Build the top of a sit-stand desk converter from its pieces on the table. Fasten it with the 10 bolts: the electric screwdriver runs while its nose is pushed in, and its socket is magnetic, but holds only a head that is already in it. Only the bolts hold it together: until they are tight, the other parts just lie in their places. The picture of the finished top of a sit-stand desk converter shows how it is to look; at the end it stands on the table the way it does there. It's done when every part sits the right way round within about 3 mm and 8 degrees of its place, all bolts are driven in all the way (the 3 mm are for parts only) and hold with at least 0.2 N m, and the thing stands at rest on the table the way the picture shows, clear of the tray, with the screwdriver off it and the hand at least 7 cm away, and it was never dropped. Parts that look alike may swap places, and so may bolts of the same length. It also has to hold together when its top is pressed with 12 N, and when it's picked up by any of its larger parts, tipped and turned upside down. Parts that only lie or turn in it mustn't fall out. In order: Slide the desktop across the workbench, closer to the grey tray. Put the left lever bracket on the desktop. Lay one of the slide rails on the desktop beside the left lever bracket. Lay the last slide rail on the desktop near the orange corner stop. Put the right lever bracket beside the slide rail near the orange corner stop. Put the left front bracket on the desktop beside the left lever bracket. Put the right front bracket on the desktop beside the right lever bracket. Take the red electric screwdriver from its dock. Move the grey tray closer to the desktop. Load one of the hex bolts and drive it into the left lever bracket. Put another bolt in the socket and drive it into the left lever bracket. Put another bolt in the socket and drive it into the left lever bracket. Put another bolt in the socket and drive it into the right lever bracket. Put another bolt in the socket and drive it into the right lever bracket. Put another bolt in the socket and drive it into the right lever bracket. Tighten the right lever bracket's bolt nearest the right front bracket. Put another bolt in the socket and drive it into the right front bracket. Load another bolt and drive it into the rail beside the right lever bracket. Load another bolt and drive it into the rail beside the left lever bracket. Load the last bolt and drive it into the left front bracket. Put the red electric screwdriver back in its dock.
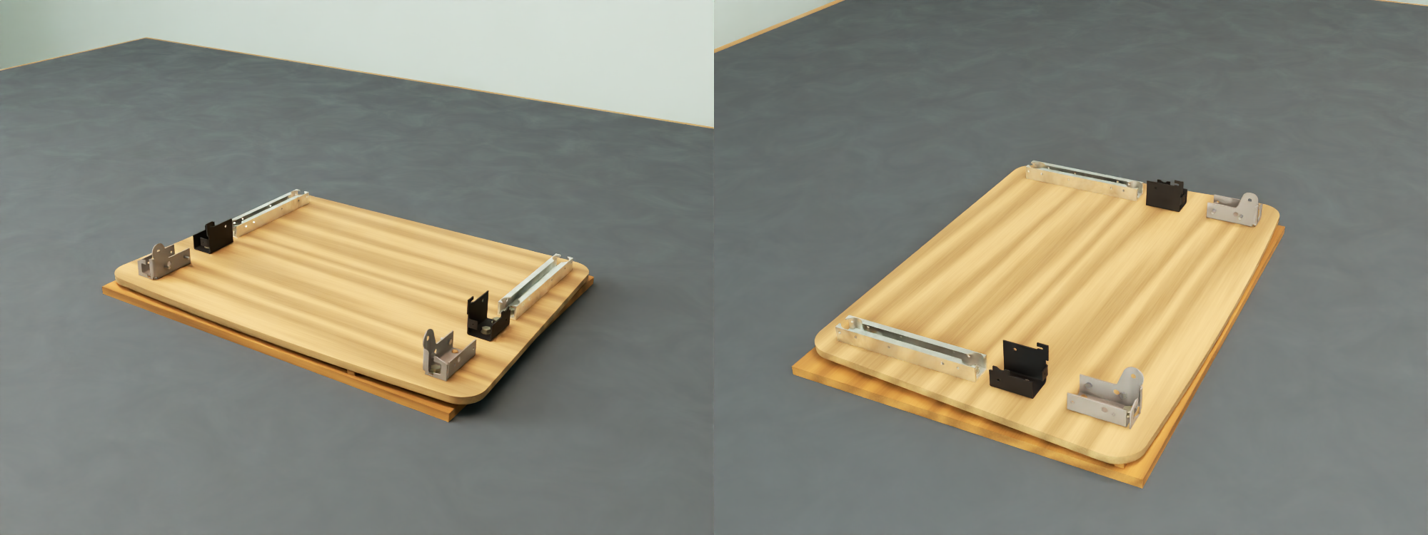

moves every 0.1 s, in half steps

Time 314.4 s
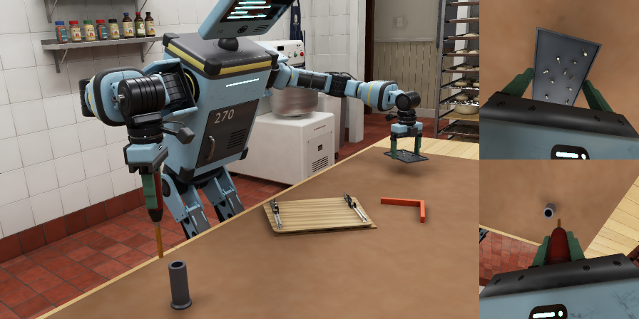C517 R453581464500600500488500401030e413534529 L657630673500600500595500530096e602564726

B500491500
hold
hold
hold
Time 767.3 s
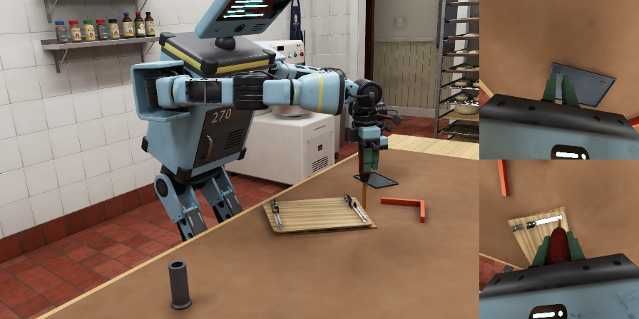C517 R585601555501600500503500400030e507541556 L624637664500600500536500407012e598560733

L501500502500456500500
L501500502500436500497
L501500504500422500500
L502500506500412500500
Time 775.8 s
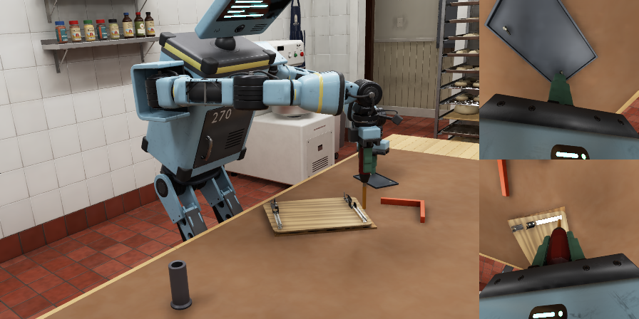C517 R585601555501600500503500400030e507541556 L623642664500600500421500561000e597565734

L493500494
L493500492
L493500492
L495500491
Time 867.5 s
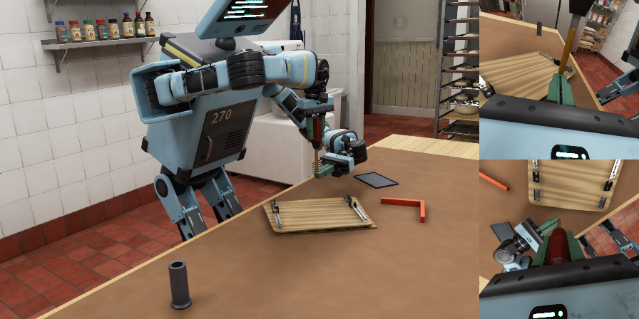C517 R560589609501600501410501457030e504527555 L560622610423517439438500578002e575607716

R500502500498412501500
R500502500498406501500e502512499
R501502502498404501500
R500500500498404501500
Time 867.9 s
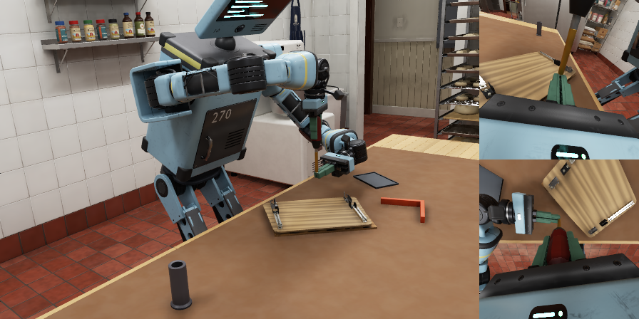C517 R560589610501600500460501408030e505529555 L560622610423517439438500579002e575607715

R498502501500404500500e501508497
R498500501500422500500
R498498501498462501500
hold
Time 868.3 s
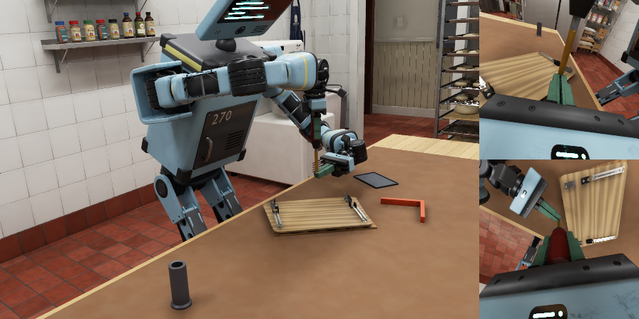C517 R560589610501600500503500400030e505531555 L560621610423516439438500578002e576608716

hold
hold
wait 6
R500500500500526500500
R500500500501564502500
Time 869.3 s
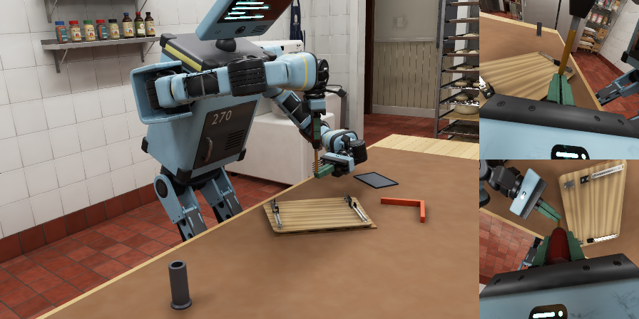C517 R560590610501600501495501400030e505531555 L560622610423516439438500578002e576608716

R500500500501588502500e499490503
R500500500500594500500
R500500500502594499500
R499502498503594501500e498488501
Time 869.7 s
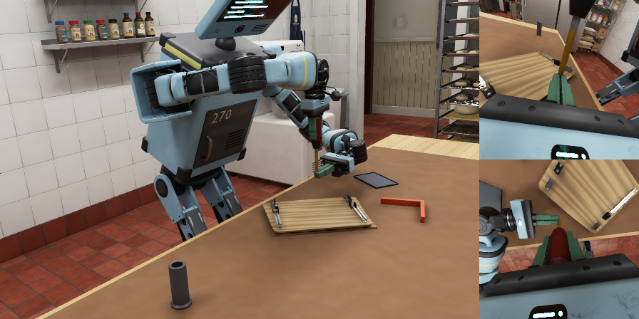C517 R560590610501600501432501427030e504529555 L560622610423516439438500578002e575607715

R500500500500566500500
R500500500500528500500
hold
hold
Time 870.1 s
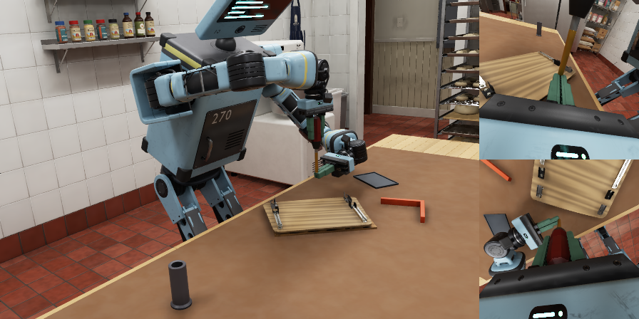C517 R560590609501600501413501451030e504528555 L560622610423516439438500578001e575608716

R500500500
hold
R500502500500510500500
R499504498500524500500
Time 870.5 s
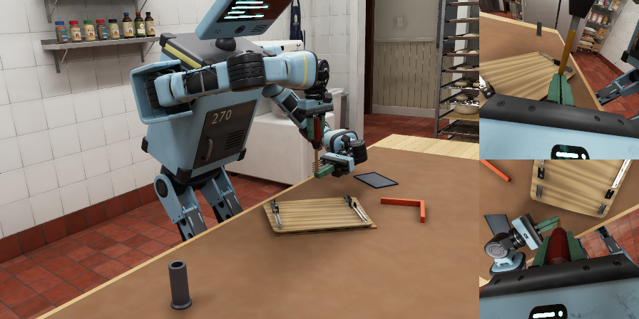C517 R560590609501600501412501453030e504528555 L560622610423516439438500578001e576608716

R501504497500534500500
R504502499500542500500
R504502500500546500500
R503502503499546498500
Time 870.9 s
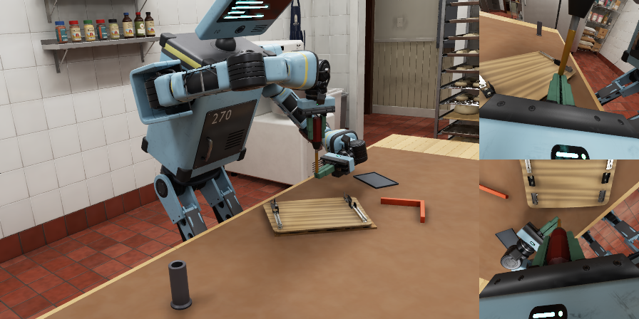C517 R560590609500600501402500482030e504527556 L560622610423517439438500578002e576608716

R499502503499538498500e499488503
R498502501499528498500
R499502498499512498500
R501502497499492498500
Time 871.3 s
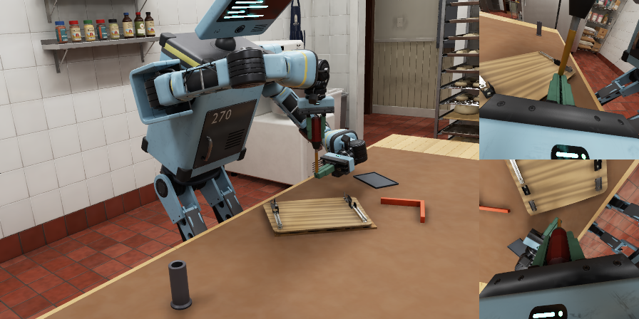C517 R560590609501600501400501502030e504525556 L560622610423517439438500578002e575607715

R502502499499462498500
R502502499499434498500
R502502499499416498500e501510497
R502502499499408498500
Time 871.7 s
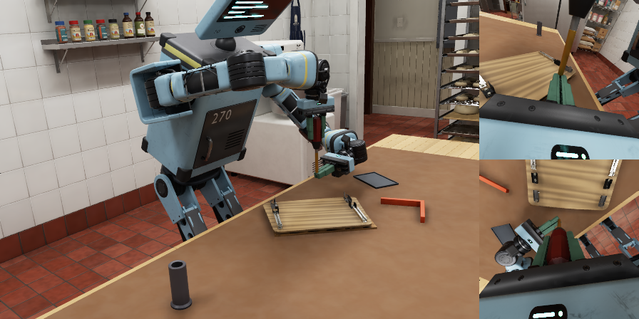C517 R560590609501600501405501468030e505527555 L560622610423516439438500578002e576608716

R501502502499404498500
R501500502499402498500e502510499
R501502502499402498500
R501502502499410498500
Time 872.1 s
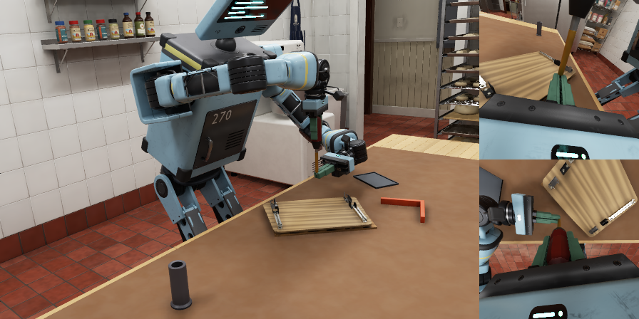C517 R560590610501600501450501413030e505530555 L560622610423516439438500578002e576608716

R501502502500444500500
R501502502500480500500
hold
R500502500
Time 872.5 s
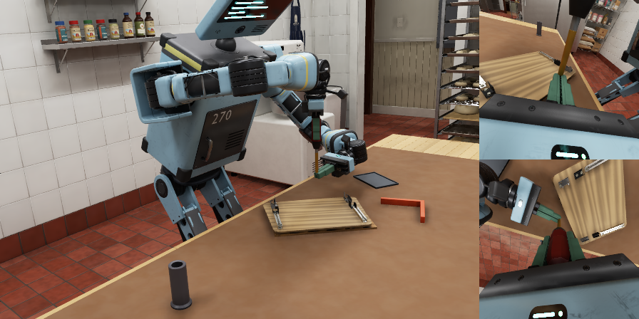C517 R560590610500600500482500402030e505531555 L560622610423516439438500578001e576608716

hold
hold
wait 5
R500500500
L500498500500500500514
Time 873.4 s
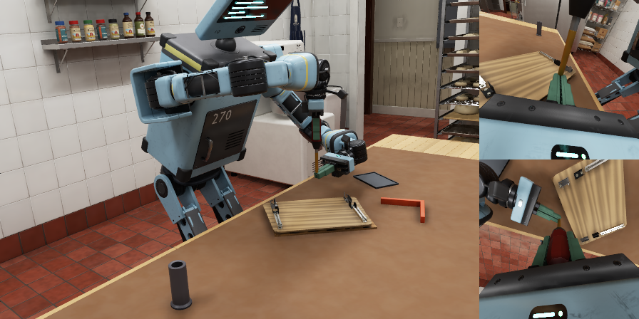C517 R560590610500600500482501402030e505531555 L560622610423516439438500578001e576608716

R500500500 L500498500500500500512
R500500500
hold
R500496500
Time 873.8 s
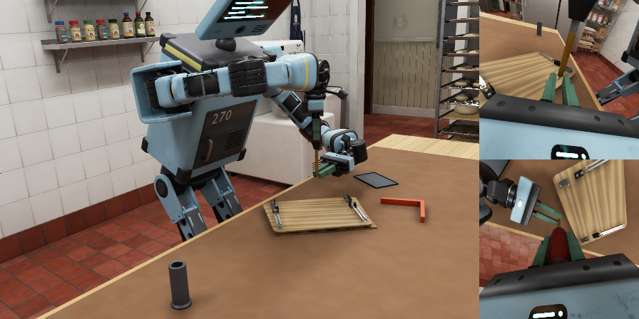C517 R560590610501600501482501402030e505531555 L560621610423516439438500578013e576608716

R500490500
R500484500
R502478499e497482503
R502476499
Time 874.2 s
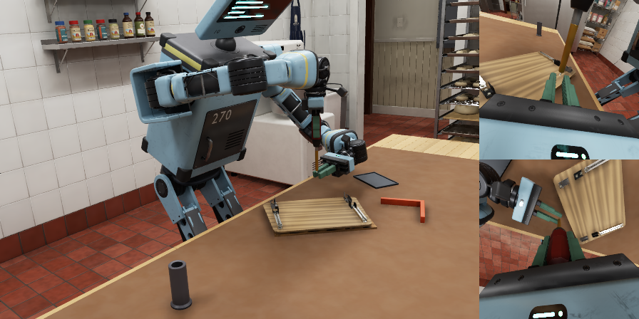C517 R560587610501600501482501402030e505529555 L560622610423516439438500578013e575607715

R501480502
R501490502
hold
R500496500 L500500500
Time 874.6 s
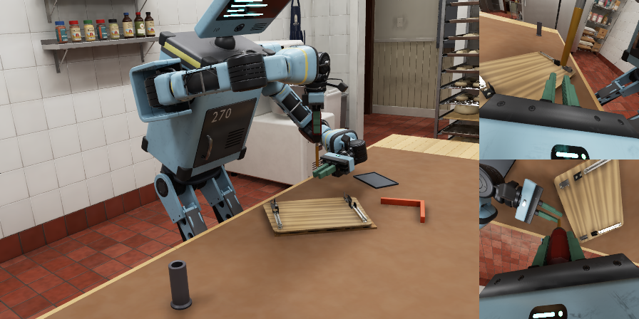C517 R561584610501600501482501402030e505528556 L560622610423516439438500578013e575607715

hold
hold
hold
hold
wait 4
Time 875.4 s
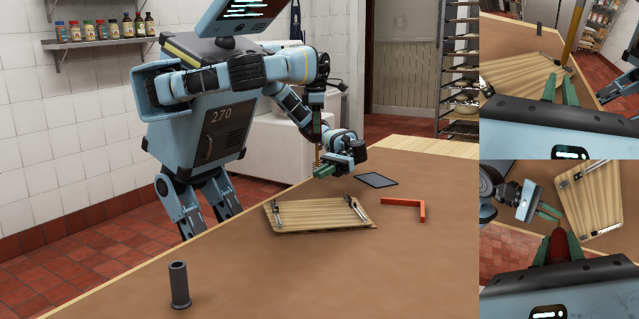C517 R561584610501600501482501402030e505528556 L560622610423516439438500578013e575607715

hold
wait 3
R497498499500498500500 L501500502
R488502496 L507500506
R474506493500496500500 L515496511500500500496
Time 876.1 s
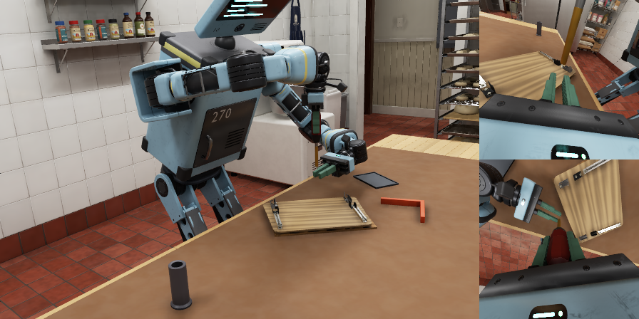C517 R559585609501600501483501401030e504528555 L561622611423516439438500578013e575606716

R456514487500492500500 L524488519
R441520480500490500500 L530480523500500500495
R425522473500490500500 L530472523
R418522470500488500500e446506448 L529468521500500500495
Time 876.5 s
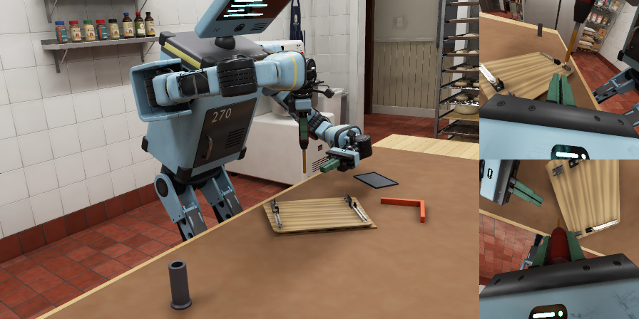C517 R547589605501600501490501401030e496530546 L567618615423516439438500578003e578604719

R415524473501486502500 L520472514
R416524477501486502500 L510482509
R426526479500488500500 L504490505
R437528481500490500500e459510471
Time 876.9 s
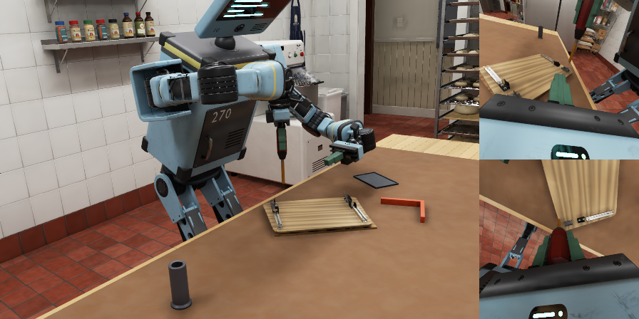C517 R529595600502600501500501400030e484533536 L570613617423517439438500578000e579601721

R456526485501494502500
R473522491499496503500
R490512495
R497510499
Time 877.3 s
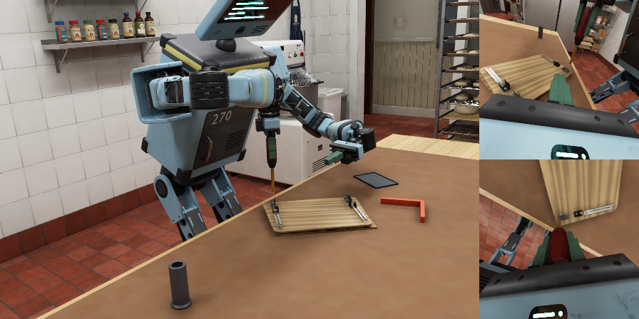C517 R522600597501600501503501400030e480535533 L570613617423517439438500578000e580603721

R500504500
hold
hold
hold
hold
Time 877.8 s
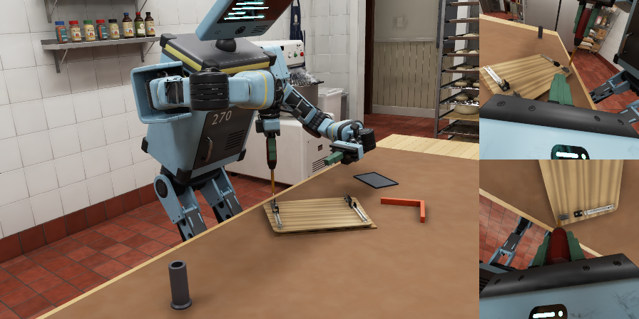C517 R522601597501600501503501400030e480535533 L570613617423517439438500578000e580603721

hold
hold
hold
hold
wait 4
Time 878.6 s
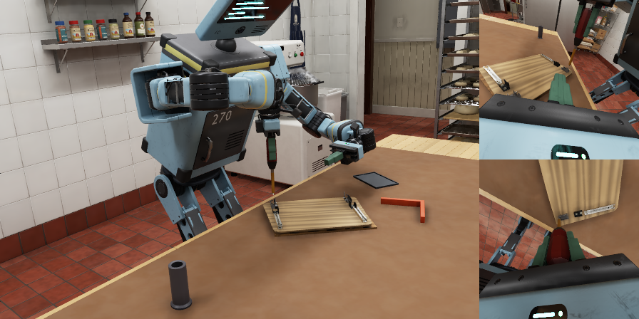C517 R522601597501600501503501400030e480535533 L570613617423516439438500578000e580603721

hold
hold
hold
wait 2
R500500500
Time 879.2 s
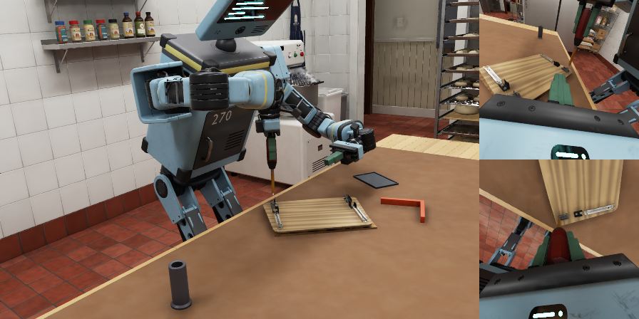C517 R522601597501600501503501400030e480535533 L570613617423517439438500578000e580603721

R500504500
R499508498
R499510498
R499510496
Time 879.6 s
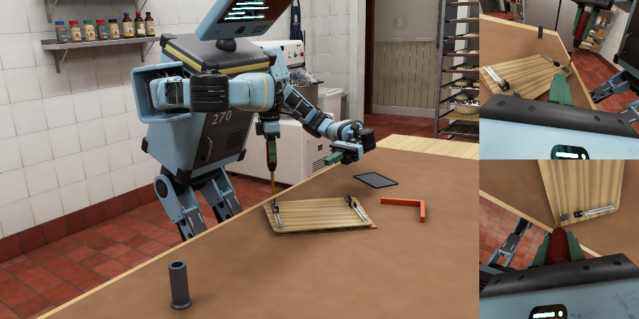C517 R522603597501600501503501400030e480537533 L570613617423517439438500578000e580603721

R499510496
R499510498
R500508500
R500508500
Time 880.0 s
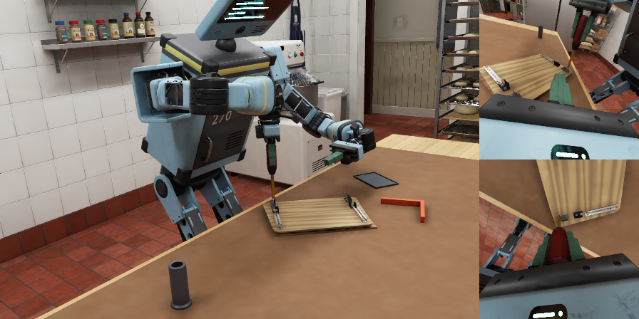C517 R522605597501600501503501400030e480538532 L570613617423517439438500578000e580603721

R500510500
R500510500
R501508502
R501506502
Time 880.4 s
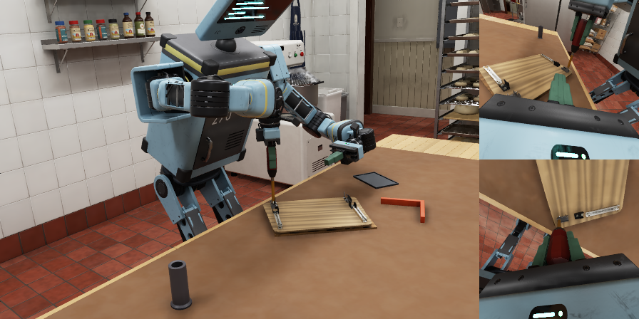C517 R522607597501600501503501400030e480540532 L570613617423517439438500578000e580603721

R503506501
R503506501
R501506502
R499508503
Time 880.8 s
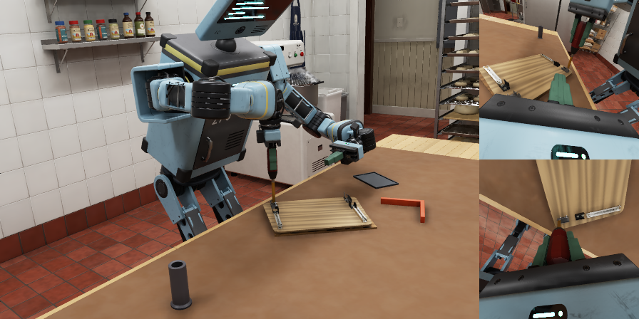C517 R522609597501600501503501400030e481541533 L570613617423517439438500578000e580603721

R500498500
hold
hold
hold
hold
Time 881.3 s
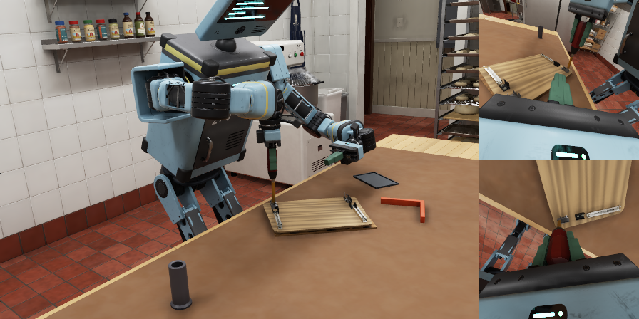C517 R522609597501600501503501400030e481541533 L570613617423516439438500578000e580603721

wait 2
R498500501
R496502501
hold
R499500498
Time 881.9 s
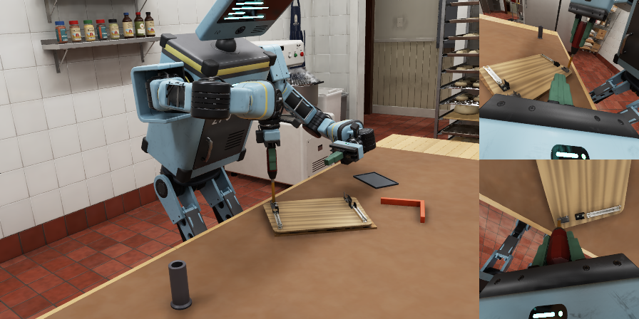C517 R522609597501600500503500400030e480541533 L570613617423517439438500578000e580603721

hold
R502500499
R504498499
R503498501
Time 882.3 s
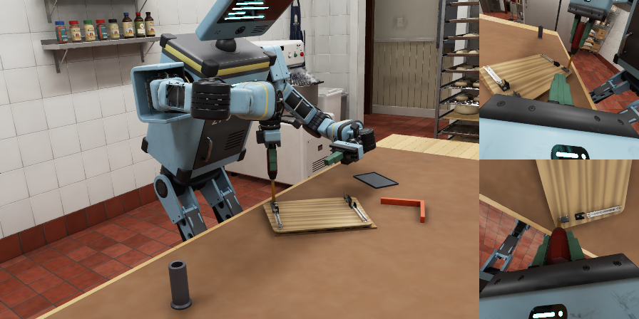C517 R522609597500600501503501400030e480541533 L570613617423516439438500578000e580603721

R503498501499500498500
R501498502
R499498503
hold
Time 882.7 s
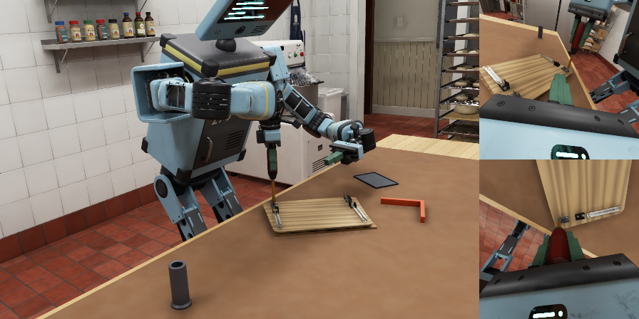C517 R522609597501600500503500400030e481541533 L570613617423517439438500578000e580603721

R498498501
hold
R501500497502500499500
R502500499
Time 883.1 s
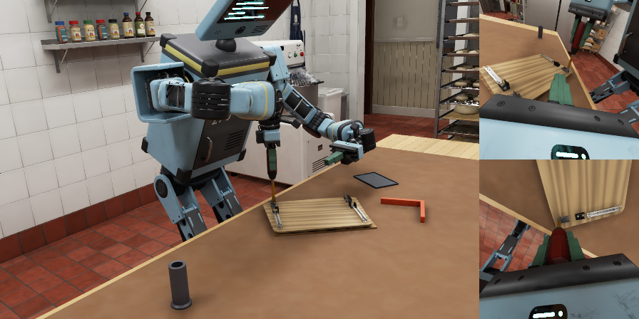C517 R522609597501600501504501400030e480541532 L570613617423517439438500578000e580603721

R502500499
R503502501
R502504499
R500502500
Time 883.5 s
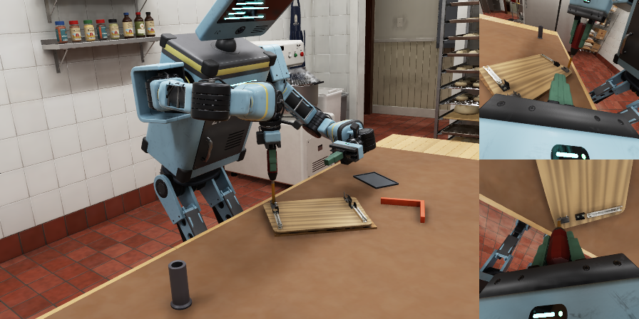C517 R522610597500600501504501400030e480542533 L570613617423517439438500578000e580603721

hold
hold
hold
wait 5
L499502498501500497500
